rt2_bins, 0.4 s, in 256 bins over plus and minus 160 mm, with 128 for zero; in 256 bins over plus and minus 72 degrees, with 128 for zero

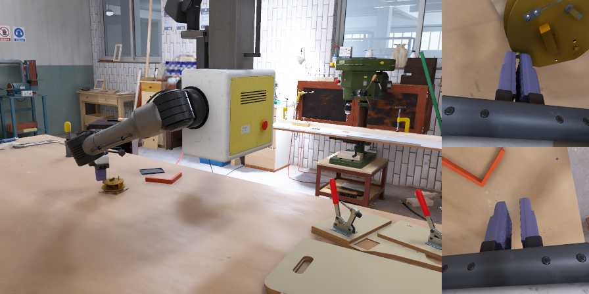R 489 -331 261, -8 3 -100, -35 -94 0, 14. L 614 73 60, 1 0 -100, -91 40 -1, 5. Base. Camera -724 1058 557, 57 -79 -22, -81 -59 1

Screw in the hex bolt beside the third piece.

0 128 128 128 128 128 128 216 134 121 128 128 128 49 241 128 128 128
